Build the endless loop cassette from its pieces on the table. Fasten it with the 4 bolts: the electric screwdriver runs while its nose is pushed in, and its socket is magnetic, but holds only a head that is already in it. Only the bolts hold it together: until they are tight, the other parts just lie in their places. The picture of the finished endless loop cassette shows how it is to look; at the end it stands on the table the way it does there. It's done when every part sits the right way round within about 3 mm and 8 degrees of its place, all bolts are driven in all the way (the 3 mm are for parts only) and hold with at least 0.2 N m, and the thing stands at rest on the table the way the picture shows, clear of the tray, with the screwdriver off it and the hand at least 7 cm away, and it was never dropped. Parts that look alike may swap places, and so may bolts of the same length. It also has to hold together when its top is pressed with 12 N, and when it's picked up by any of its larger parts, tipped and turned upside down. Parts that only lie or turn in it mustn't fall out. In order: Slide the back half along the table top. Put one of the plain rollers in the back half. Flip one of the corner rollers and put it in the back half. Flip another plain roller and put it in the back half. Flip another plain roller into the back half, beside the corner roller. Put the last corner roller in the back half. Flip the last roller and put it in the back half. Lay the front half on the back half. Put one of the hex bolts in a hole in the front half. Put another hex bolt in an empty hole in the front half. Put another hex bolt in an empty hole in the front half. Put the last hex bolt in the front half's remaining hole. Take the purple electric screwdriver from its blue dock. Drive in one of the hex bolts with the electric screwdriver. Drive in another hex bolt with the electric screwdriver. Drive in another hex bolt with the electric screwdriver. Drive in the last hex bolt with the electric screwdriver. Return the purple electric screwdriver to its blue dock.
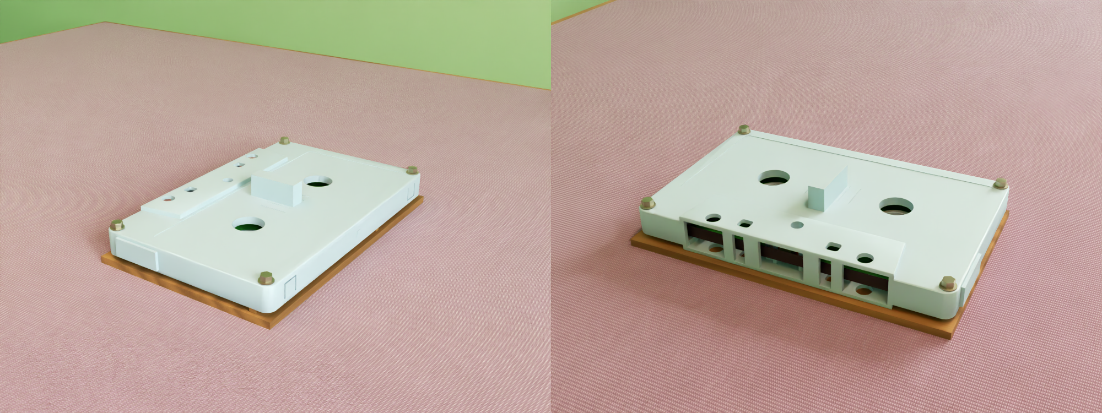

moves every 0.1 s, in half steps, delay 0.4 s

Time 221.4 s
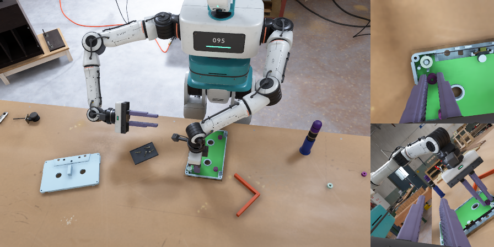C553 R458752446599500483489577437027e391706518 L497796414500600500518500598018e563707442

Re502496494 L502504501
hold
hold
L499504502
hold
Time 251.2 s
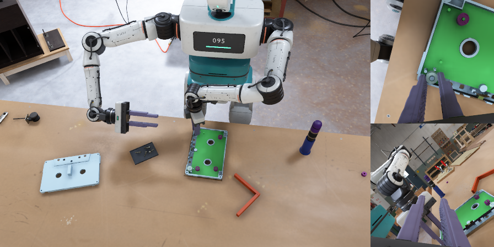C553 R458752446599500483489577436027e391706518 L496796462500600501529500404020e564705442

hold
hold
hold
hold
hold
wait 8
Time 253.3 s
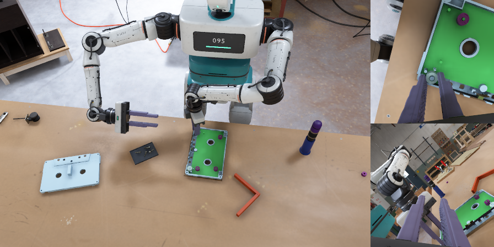C553 R458752446599500483489577436027e391706518 L496796462500600501529500404020e564705442

L500500500500500500506
hold
hold
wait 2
L500498500
L500480500
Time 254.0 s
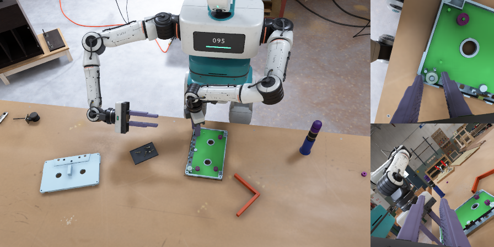C553 R458752446599500483489577436027e391706518 L496796462500600501529500404027e564705442

L502456501500498500500
L510434495500496500500e518456495
Re501502498 L522426488500492500500
L547446471500492500500
L575476458500492500500
L590488448500490500500e597482493
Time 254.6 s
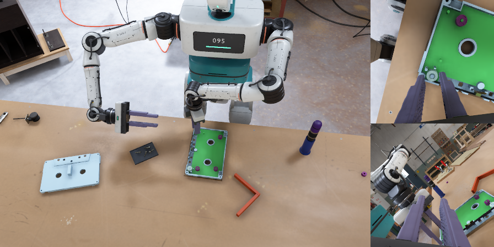C553 R458752446599500483490577436027e392705518 L497790463500600501530501404026e566700441

Re499500497 L593496448501490498500
L590496448501492498500
L590498448500492500500
L592500449501492498500
L592498449501492498500
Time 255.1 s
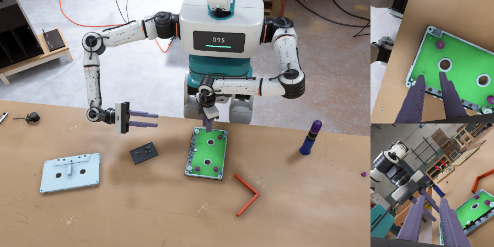C553 R458753446599500483489577437027e391707518 L514780452499600500537500407026e589694439

L592498449499492497500
L593498448498492499500e578494534
L591498447498492499500
L591498447500492500500
L591498447501492498500
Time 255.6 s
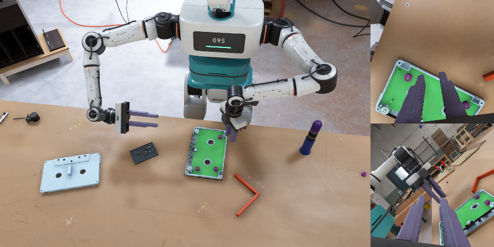C553 R458752446599500483490577436027e391706518 L539779438499600501544501410026e614694444

L590498448499492497500
L590498448499492497500e545498534
L591498447500492500500
L591500447500492500500
L590500448498492499500
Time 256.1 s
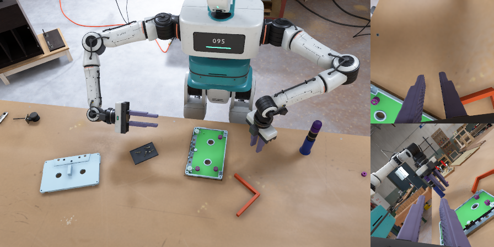C553 R458752446599500483489576436027e391707518 L564778424499600501551501414026e632694454

L589498450498490499500
L591500454499490497504e517498518
L595502456499492497500
L597502460498492499506
L599504475498492499500
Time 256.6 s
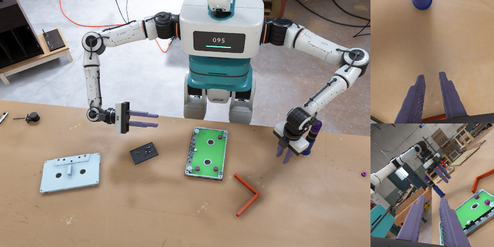C553 R458752446599500483489577437027e391706518 L588778409499600501557501418026e642695462

L600506493498492499504
L602504504498492499500
L604504507500492500505
L604506505501492498500e519500526
Re500504500 L603510502499490497505
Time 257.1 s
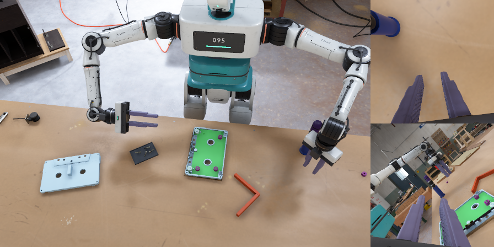C553 R458752446599500483489577436027e391706518 L614778400499600501564501423037e647697468

L603510502498490499500e509502515
L604510505500492500505
L602506504500492500500
L602514508499492497500
L587528506499492497500
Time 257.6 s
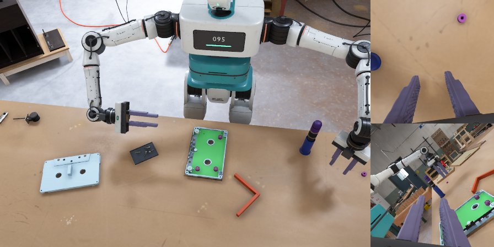C553 R458753446599500483489576436027e392706518 L643781401499600501570501428047e652698475

L564542503498492499500
L535544501
L512538503499498497505
L502524501
hold
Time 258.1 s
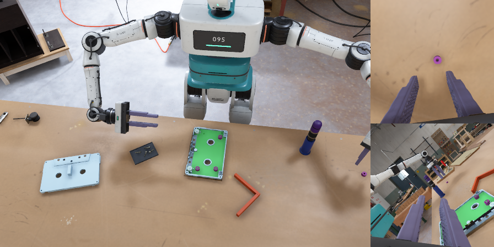C553 R458752446599500483489577436027e392706518 L668785403499600501575501434052e651702473

hold
L500500500500500500505
L500500500500498500497
hold
hold
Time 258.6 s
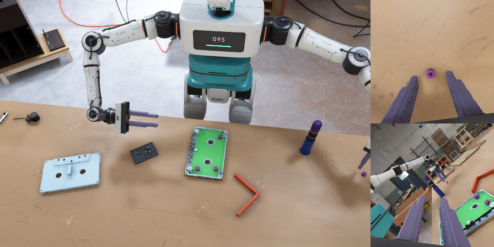C553 R458752446599500483489577436027e392706518 L671792403500600500576500435055e650704472

hold
hold
hold
hold
hold
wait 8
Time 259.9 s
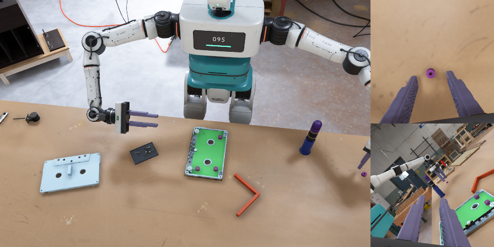C553 R458752446599500483489577436027e392706518 L671792403500600500577500436054e650704472

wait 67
L499500502500500500478
L498510503
L498528506500500500476
L500536504
L501532503
L500520500
hold
hold
L500500500500500500470
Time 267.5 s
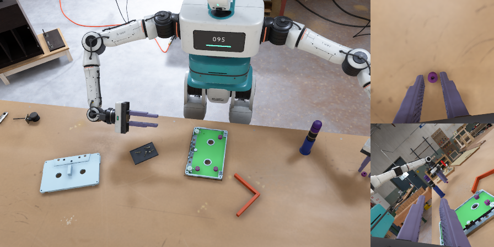C553 R458752446599500483489577436027e392706518 L671799404500600500577501436030e649706472

hold
hold
hold
hold
hold
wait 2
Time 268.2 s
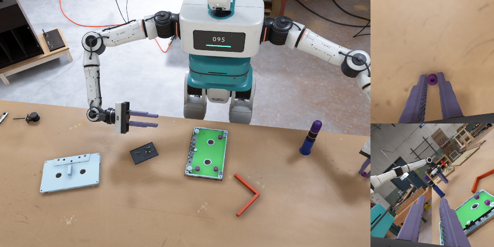C553 R458752446599500483489577436027e392706518 L671800404500600500577500436018e649707472

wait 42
R513498499494500501500 L500482500501498503500
R527498498487500501500 L499460502501492506500
R542496498477500502500 L497440501502484511500
R555492500471500505500 L491428499505476518500
R565492499467500507500 L473434497508472521500
R568492498465500506500 L453446499508472521500
R568492498463500505500 L433460497509470523500
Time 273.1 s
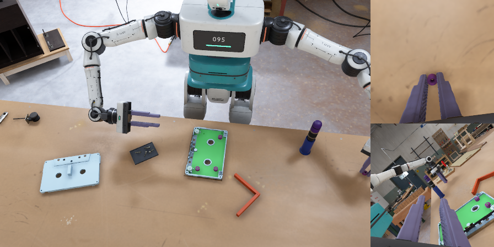C553 R462752446599499483489572432027e392706517 L671794404497600501579503439018e650704473

R568490498463500505503e504502486 L416470498512470522500e502488501
R568490498465500506500 L407476497512472522500
R566492497465500506500 L410476497512472522500
R566494497463500505500 L410476497514470523500
R567494495465500506496 L411478495517472522500
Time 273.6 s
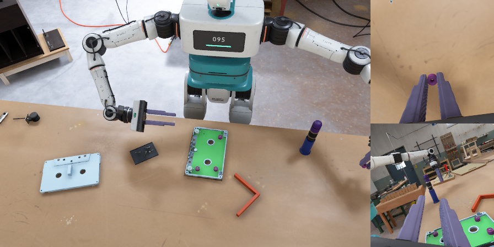C553 R480750445599499484486545412027e392707515 L659779403477597504590523463018e649701471

R564496493468500506500 L409480494517472522500
R561500494472500503500e514514471 L406480492518472521500
R551500495480500501500 L407478490518474521500
R541498495489502502500 L406476487519476522500
R523500498 L408476491520476520500
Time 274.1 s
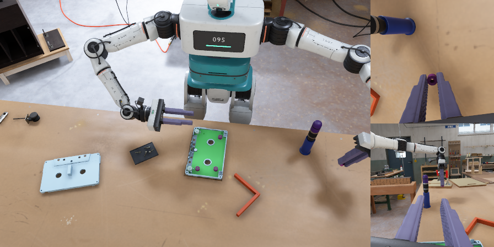C553 R498747443599500484484513402030e395711509 L635773403457590508590544492018e649701471

R507500500500500500500 L410474497521476518500e494498491
L414476509523476520500
L417478523525476521500
L421480535525478521500
L419482541525480521500
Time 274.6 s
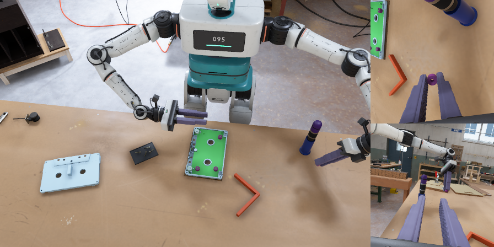C553 R509747442599500484484500401026e397713505 L609767400439579511578558522018e646702468

L420484544525480521500
L421484542528480520500e515500521
L421482542528482520500
L421482542529484518500
L421482545530486519500
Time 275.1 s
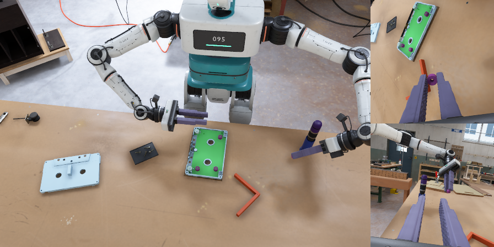C553 R509747442599500484484500401026e397713505 L586761409424563513560561551018e650703473

L421482542530486519500
L422484540530486519500
L422482540530488519500
L421480542531490518500e498528503
L421482542531490518500e496540502
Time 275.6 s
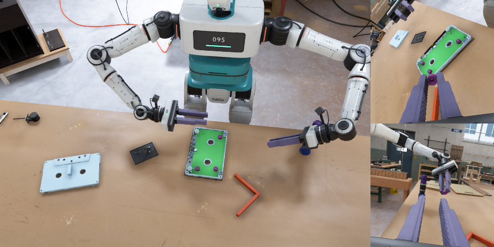C553 R509747442599500484484500401026e397714505 L564757421412545515540552575018e652705477

L423484543533492519500e492544502
L424482541533492519500e488550500
L423482539531494518500e484554499
L421480538531496518500e479560496
L424482530531496518500e471562493
